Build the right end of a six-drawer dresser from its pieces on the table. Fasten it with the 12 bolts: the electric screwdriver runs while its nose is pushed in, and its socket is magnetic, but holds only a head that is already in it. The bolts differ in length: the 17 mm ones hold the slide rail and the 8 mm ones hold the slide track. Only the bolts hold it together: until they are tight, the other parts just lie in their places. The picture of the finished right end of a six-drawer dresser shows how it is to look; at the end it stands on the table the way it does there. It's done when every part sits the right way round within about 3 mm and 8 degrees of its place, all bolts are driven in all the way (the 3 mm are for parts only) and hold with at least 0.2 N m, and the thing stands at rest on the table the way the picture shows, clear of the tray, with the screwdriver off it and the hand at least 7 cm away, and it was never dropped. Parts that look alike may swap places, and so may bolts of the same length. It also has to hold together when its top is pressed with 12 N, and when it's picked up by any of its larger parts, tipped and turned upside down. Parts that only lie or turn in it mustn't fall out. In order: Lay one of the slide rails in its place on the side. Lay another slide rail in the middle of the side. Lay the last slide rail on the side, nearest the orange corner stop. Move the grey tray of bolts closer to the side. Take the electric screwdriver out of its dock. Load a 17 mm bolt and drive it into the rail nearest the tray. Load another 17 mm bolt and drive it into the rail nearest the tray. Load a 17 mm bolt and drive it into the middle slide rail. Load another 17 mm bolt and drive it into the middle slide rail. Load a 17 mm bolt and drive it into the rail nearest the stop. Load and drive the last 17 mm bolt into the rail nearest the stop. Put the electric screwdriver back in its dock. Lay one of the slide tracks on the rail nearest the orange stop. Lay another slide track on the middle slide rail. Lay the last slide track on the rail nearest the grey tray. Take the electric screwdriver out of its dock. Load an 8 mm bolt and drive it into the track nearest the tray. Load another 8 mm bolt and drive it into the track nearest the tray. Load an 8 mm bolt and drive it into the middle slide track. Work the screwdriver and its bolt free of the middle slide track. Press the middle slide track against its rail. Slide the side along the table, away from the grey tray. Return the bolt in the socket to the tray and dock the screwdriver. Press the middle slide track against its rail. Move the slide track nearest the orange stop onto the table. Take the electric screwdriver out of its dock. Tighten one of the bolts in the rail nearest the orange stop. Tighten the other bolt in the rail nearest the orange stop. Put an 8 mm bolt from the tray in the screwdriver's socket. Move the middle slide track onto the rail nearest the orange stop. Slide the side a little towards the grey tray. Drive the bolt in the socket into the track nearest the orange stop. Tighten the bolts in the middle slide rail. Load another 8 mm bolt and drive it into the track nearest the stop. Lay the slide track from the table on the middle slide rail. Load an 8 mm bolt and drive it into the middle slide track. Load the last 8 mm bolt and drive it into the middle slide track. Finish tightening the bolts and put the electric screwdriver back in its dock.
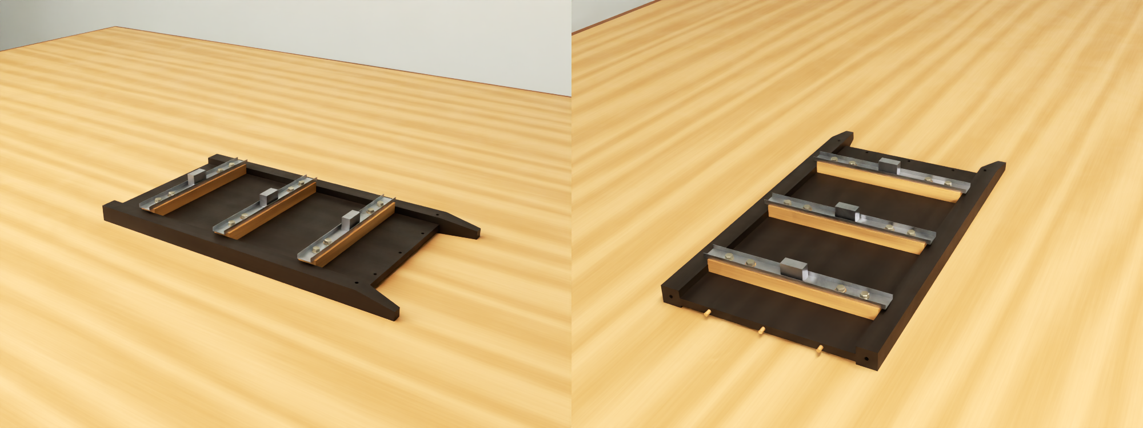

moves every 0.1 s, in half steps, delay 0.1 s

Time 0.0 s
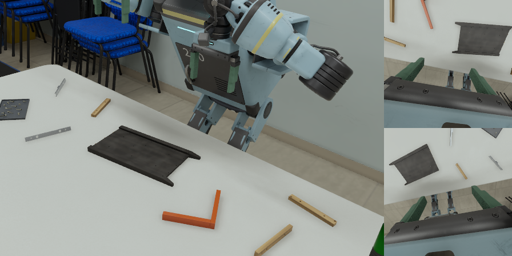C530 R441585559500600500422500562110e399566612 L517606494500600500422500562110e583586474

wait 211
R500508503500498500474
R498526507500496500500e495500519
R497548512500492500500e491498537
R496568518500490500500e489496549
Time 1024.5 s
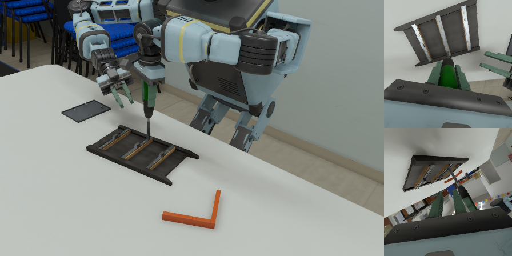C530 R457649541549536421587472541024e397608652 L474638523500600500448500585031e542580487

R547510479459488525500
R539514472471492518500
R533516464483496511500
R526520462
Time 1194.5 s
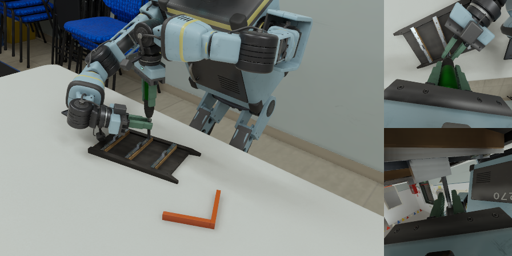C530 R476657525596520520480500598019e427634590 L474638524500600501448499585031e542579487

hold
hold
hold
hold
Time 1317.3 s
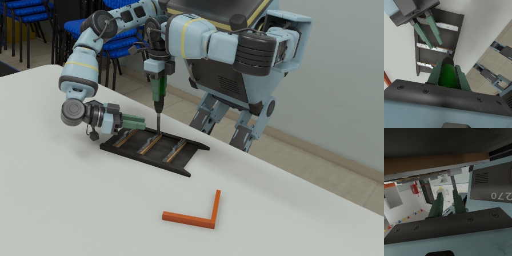C530 R471657525596521519481500598024e427599576 L481638533502600497542502591031e541581487

hold
hold
hold
hold
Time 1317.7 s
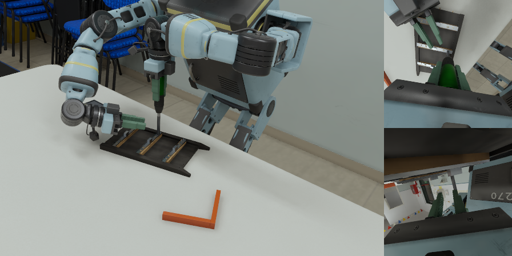C530 R471657525596521519481500598024e427599576 L481638533502600497542502591031e541581487

hold
hold
hold
L498500501
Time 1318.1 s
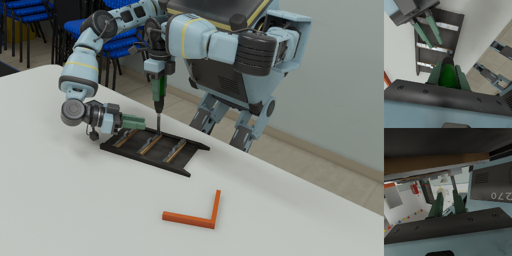C530 R471657525596521519481500598024e427599576 L481638533502600497542502591031e541581487

L498500501502500503500
hold
hold
hold
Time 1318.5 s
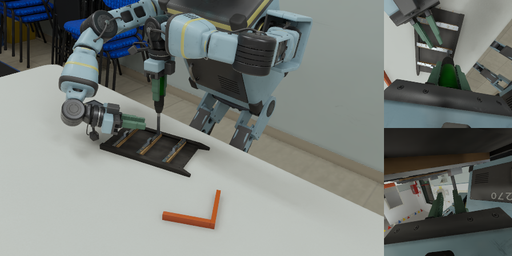C530 R471657525596521519481500598024e427599576 L481638533502600497542502591031e541581488

hold
hold
hold
hold
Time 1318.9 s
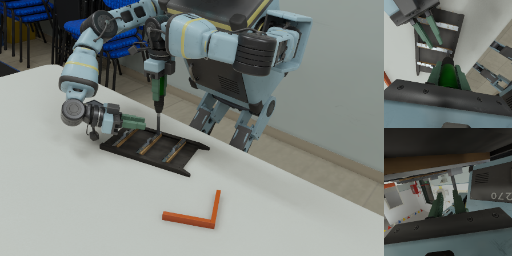C530 R471657525596521519481500598024e427599576 L481638533502600497542502591031e541581487

hold
hold
hold
hold
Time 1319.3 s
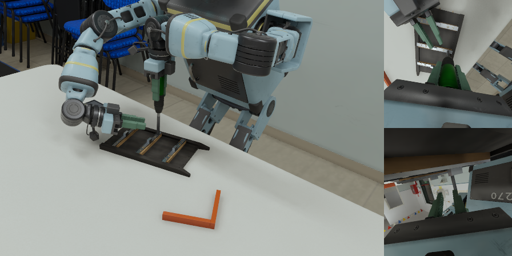C530 R471657525596521519481500598024e427599576 L481638533502600497542502591031e541581487

hold
hold
hold
hold
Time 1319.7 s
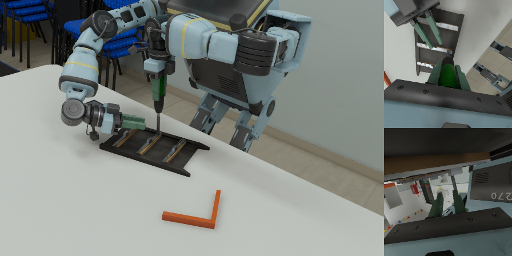C530 R471657525596521519481500598024e427599576 L481638533502600497542502591031e541581487

L500502500501500502500
L500500500
hold
hold
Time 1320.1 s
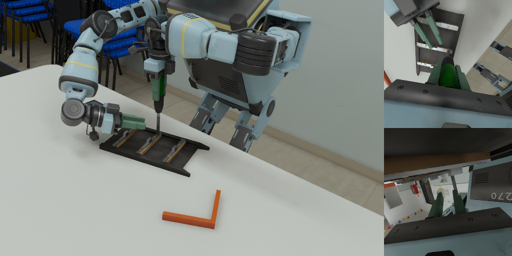C530 R471657525596521519481500598024e427599576 L481638533502600496542502591031e541581488

hold
hold
hold
hold
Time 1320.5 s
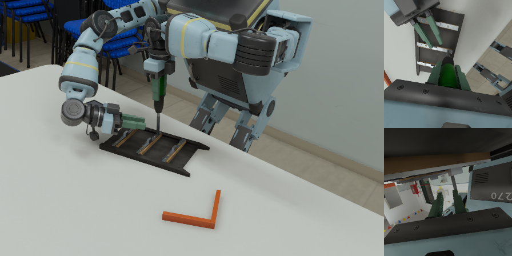C530 R471657525596521519481500598024e427599576 L481638533502600496542502591031e541581488

hold
hold
hold
hold
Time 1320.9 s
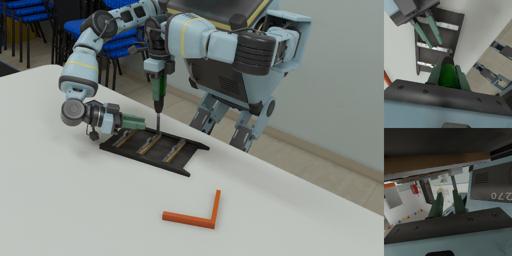C530 R471657525596521519481500598024e427599576 L481638533503600496542502591031e540581488

hold
L500502500
hold
hold
